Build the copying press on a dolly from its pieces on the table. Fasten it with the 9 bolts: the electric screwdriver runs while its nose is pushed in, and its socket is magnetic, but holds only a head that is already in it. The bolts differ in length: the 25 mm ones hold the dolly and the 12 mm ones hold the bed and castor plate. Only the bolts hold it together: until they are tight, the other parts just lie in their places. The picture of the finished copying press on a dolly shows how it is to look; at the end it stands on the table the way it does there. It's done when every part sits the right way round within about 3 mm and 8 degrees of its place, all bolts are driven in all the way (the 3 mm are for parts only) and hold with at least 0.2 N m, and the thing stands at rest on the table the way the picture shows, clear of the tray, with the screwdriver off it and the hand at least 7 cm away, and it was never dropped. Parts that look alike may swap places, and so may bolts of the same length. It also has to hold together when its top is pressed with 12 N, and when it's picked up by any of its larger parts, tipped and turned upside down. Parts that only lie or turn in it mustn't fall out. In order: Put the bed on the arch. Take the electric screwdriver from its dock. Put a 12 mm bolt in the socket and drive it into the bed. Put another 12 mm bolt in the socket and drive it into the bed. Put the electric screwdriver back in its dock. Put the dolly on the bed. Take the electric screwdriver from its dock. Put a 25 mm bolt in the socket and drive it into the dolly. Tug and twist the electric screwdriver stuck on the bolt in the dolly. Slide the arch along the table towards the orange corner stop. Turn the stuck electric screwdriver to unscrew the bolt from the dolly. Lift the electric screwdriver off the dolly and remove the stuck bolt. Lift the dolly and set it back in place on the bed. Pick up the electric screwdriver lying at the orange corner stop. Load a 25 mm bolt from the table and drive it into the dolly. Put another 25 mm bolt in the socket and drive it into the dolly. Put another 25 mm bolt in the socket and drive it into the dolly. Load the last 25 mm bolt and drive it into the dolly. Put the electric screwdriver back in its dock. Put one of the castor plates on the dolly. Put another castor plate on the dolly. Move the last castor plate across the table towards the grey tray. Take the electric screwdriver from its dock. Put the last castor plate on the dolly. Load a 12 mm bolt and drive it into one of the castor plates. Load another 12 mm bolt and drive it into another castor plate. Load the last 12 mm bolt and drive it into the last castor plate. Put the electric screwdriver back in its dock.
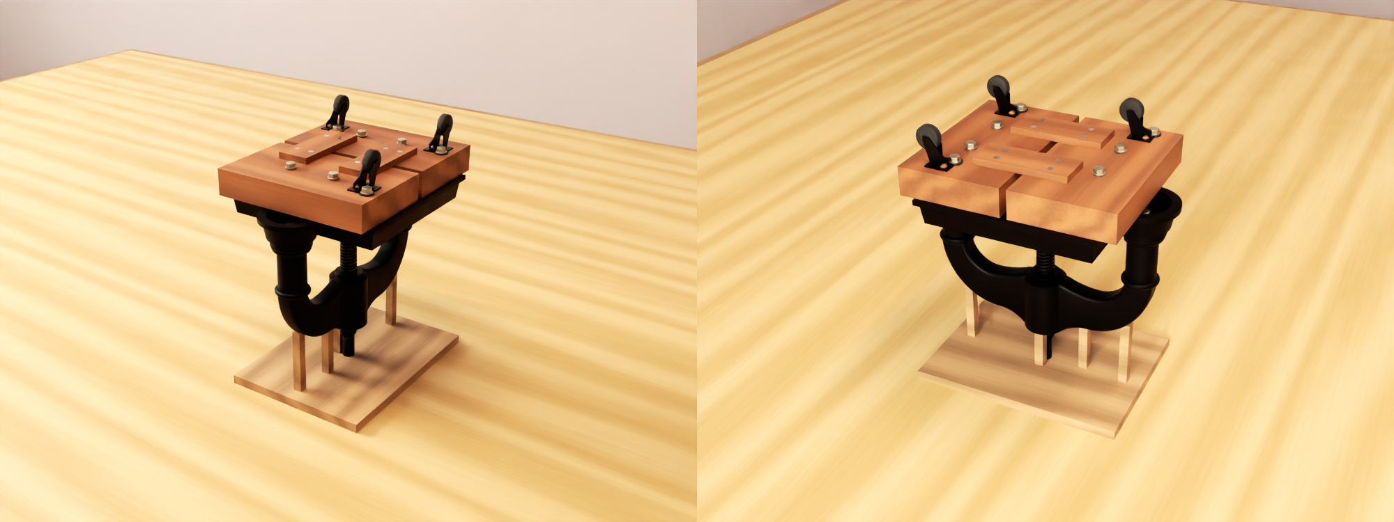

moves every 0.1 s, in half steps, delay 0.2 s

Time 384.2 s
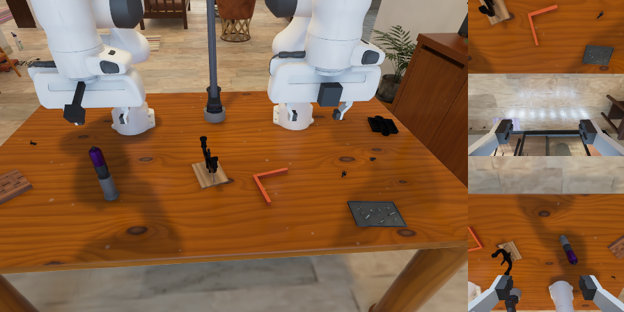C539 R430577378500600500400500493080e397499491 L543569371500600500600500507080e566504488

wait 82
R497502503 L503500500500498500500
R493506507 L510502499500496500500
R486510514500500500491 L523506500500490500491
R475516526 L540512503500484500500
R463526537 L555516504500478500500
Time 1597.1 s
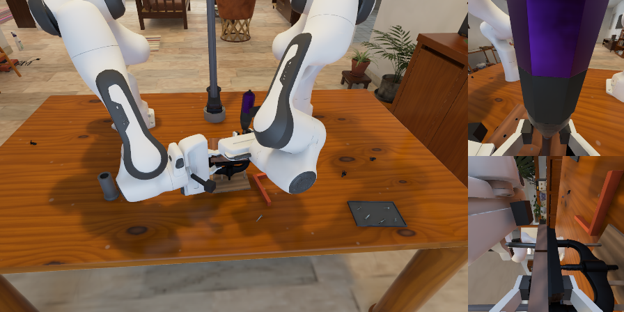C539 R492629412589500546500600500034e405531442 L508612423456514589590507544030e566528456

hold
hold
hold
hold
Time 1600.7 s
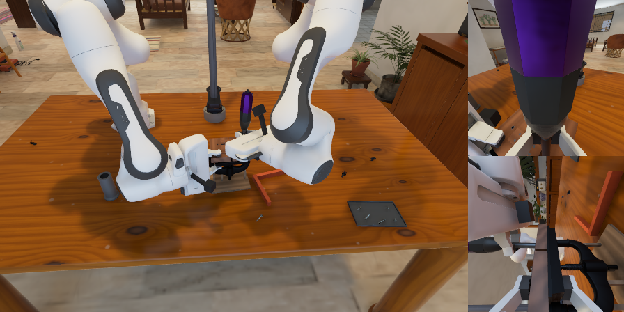C539 R492629412589500546500600500034e405531442 L507612423432513572573508568010e570520463

L501500499503464497500
L501500499503466497500
L500500497501462499500
L501500499501464499500
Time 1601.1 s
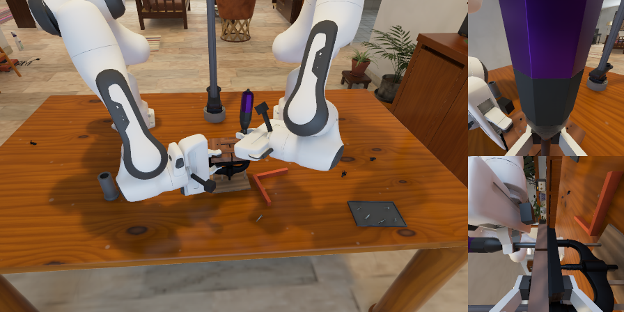C539 R492629412589500546500600500034e405531443 L506612422415513550552508585010e571514470

L501500499503466497500
L501500499503464497500
L501500499504464499500
L501500499503466500500
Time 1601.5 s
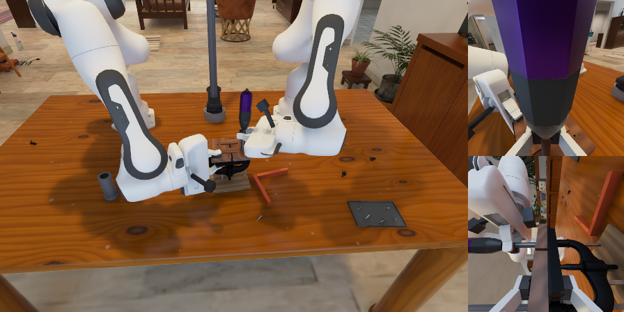C539 R492629412589500546500600500034e405531443 L506612421404514525527508596010e571509478

L501500499501464499500
L501500499504464499500
L501500499504464499500
L501500499501462499500
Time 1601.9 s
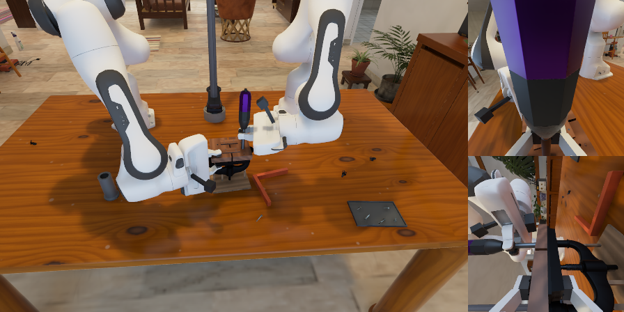C539 R492629412589500546500600500033e405531443 L505612420401513500501507600010e569505485

L501500499503464500500
L503500497503466500500
L503500497503464500500
L501502499501466501500
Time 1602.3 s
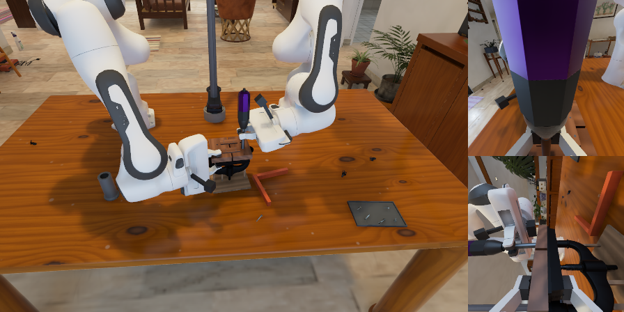C539 R492629412589500546500600500033e405531442 L505612420405514473474507596010e567502493

L503500497500470500500
L504500499501480501500
L504500499500490500500
hold
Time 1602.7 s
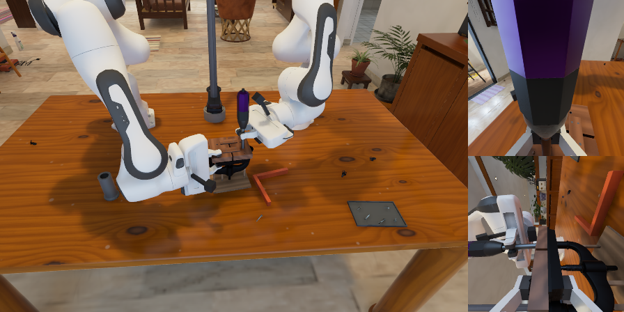C539 R492629412589500546500600501033e405531442 L505612419411514456457507590010e565501497

L503500497
hold
L503500497501498501500
hold
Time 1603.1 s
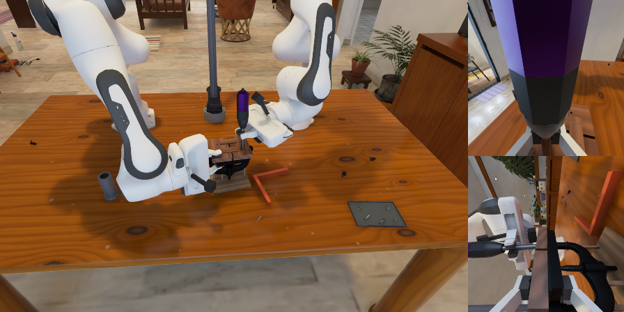C539 R492629412589500546500600500033e405531442 L505612419413514453454507588010e565501498

hold
hold
hold
hold
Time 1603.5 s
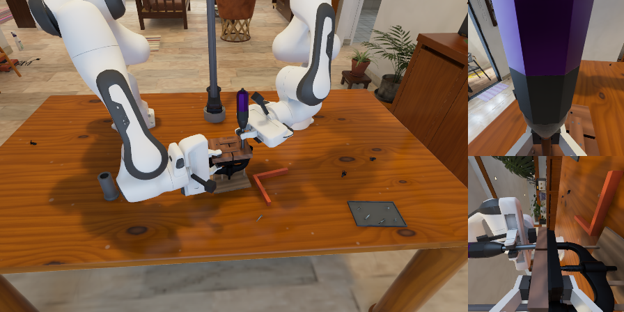C539 R492629412588500547500600500033e405531442 L505612420413514453453507588010e565501498

hold
hold
hold
hold
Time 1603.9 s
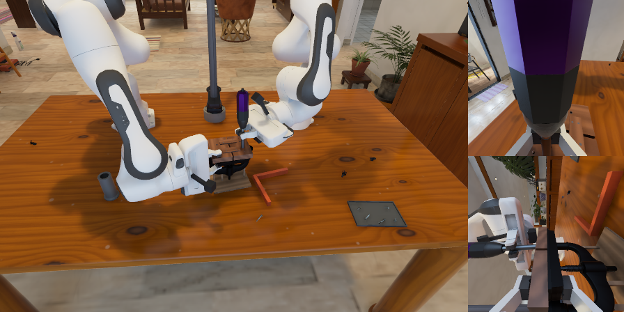C539 R492629412589500546500600500034e405531442 L505613420413514453454507588010e565501498

hold
R497500500 L503498497
hold
hold
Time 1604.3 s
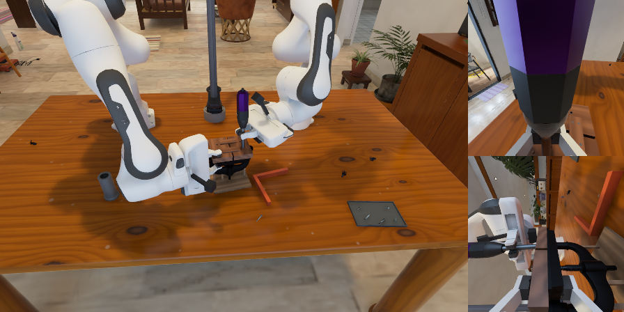C539 R492629412589500546500600500034e405531442 L506613419413514453453507588010e565501498

hold
hold
hold
hold
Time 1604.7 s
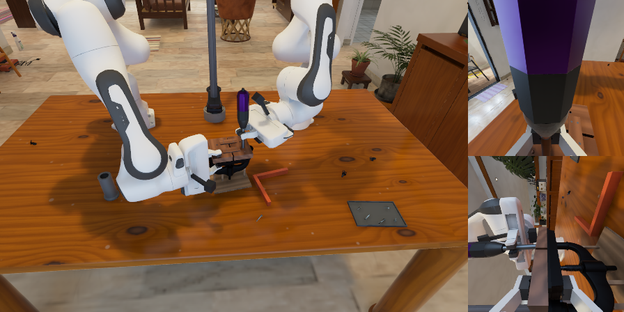C539 R492629412589500546500600500034e405531442 L506613419412514454454506589010e565501498

hold
hold
hold
hold
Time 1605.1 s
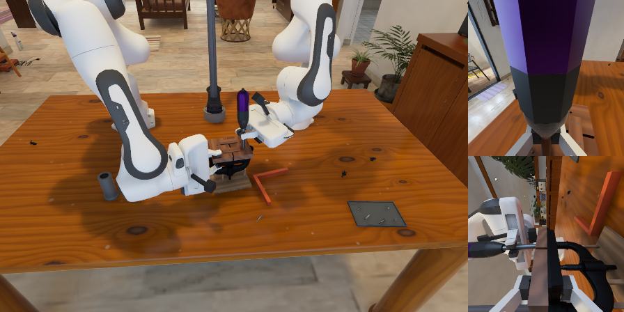C539 R492629412589500546500600500034e405531442 L506613419413514453453507588010e565501498

hold
hold
hold
hold
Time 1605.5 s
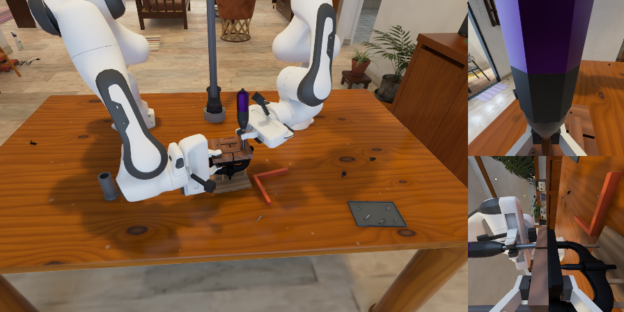C539 R492629412589500546499600500033e405531443 L506612419413514453454507588010e565501498

hold
hold
hold
hold
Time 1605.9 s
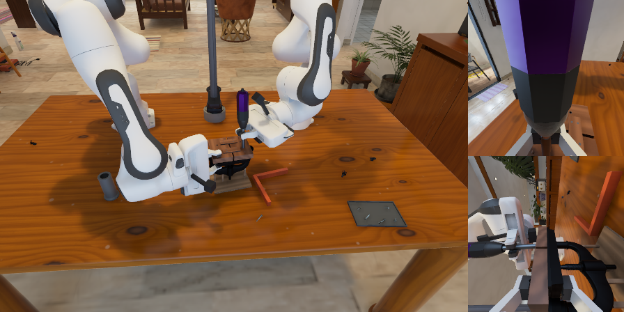C539 R492629412589500546500600500034e405531443 L506612419412514454454506589010e565501498

hold
hold
hold
hold
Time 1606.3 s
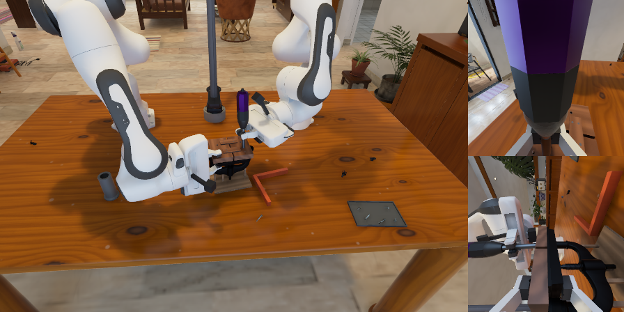C539 R492629412589500546499600500034e405531443 L506612419413514453454507588010e565501498

hold
hold
hold
hold
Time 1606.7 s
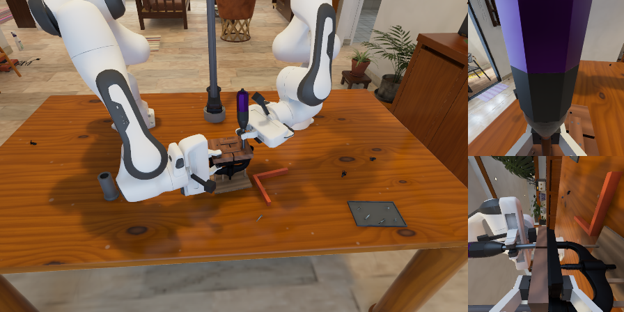C539 R492629412589500546500600500033e405531442 L506612419413514453453507588010e565501498

hold
hold
L500500500500498500520
hold
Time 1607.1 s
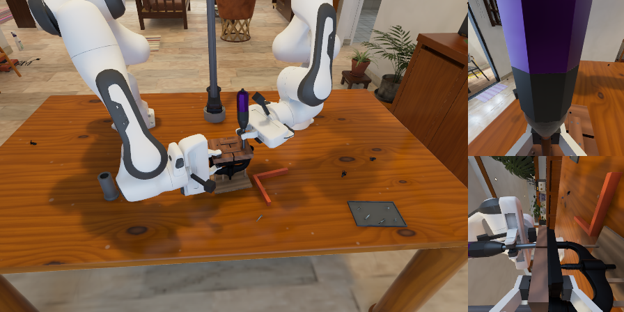C539 R492629412589500546500600500034e405531443 L506612419413514453454507588010e565501498

hold
hold
hold
hold
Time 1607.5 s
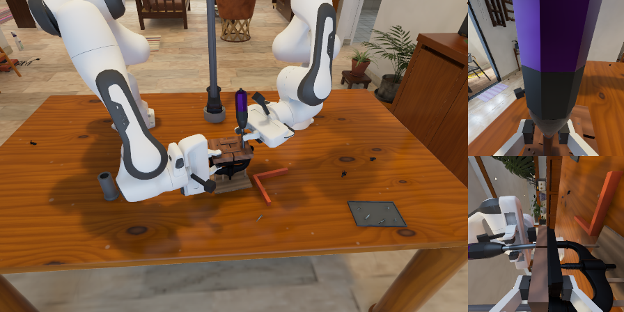C539 R492629412589500546500600500034e405531442 L506612419413514453453507588030e565501498

L500500500500502500500
L499500501501512499500
L500500503501524499500
L499500504503538500500
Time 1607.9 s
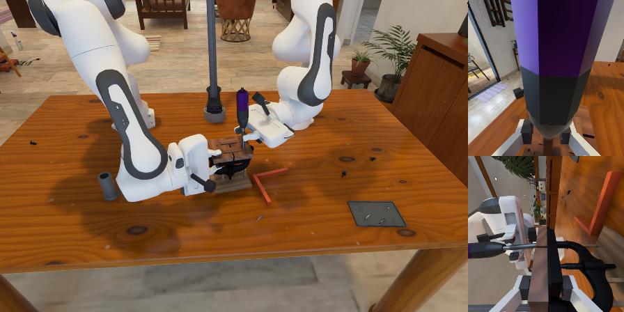C539 R492629412589500546500600500033e405531442 L506612419412514454455506589030e565501498

L497500506503550500500
L499500504503554500500
L500500506503554500500
L501500507503554500500
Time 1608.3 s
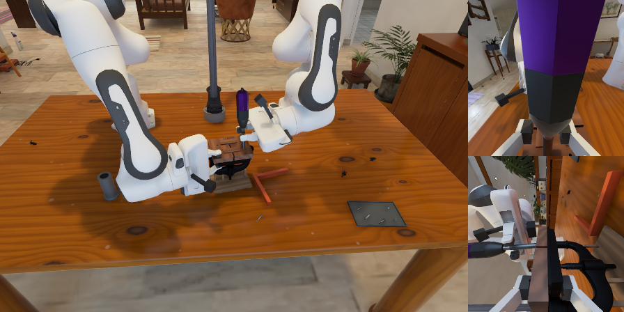C539 R492629412589500546500600500034e405531442 L505612420403515483483505598030e567502492

L503500506503554500500
L503500506503554500500
L501500504501554499500
L500500506500554500500
